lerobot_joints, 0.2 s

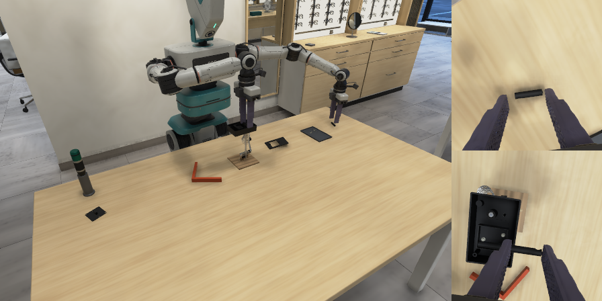R joints 97 16 -82 87 -85 100 -13, 465 -34 237, 2 -1 -100, 100 -8 2, 44. L joints 86 74 -108 56 -79 72 45, 417 645 39, 0 0 -100, 90 -44 0, 53. Torso joints 336. Base. Camera 1342 -708 784, -71 46 -53, 56 83 -3
{"right_j1.pos": 97.3, "right_j2.pos": 15.8, "right_j3.pos": -82.3, "right_j4.pos": 87.1, "right_j5.pos": -84.5, "right_j6.pos": 100.3, "right_j7.pos": -13.2, "right_grip.pos": 34, "left_j1.pos": 86.3, "left_j2.pos": 73.9, "left_j3.pos": -107.7, "left_j4.pos": 56.5, "left_j5.pos": -78.7, "left_j6.pos": 72.0, "left_j7.pos": 44.7, "left_grip.pos": 41, "t1.pos": 336.3, "forward.pos": 0.0, "left.pos": 0.0, "turn_left.pos": 0.0}

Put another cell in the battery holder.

{"right_j1.pos": 97.5, "right_j2.pos": 17.0, "right_j3.pos": -82.9, "right_j4.pos": 95.9, "right_j5.pos": -85.4, "right_j6.pos": 99.7, "right_j7.pos": -5.9, "right_grip.pos": 33, "left_j1.pos": 86.3, "left_j2.pos": 73.9, "left_j3.pos": -107.7, "left_j4.pos": 56.4, "left_j5.pos": -78.7, "left_j6.pos": 72.0, "left_j7.pos": 44.7, "left_grip.pos": 41, "t1.pos": 336.3, "forward.pos": 0.1, "left.pos": 0.0, "turn_left.pos": 0.0}
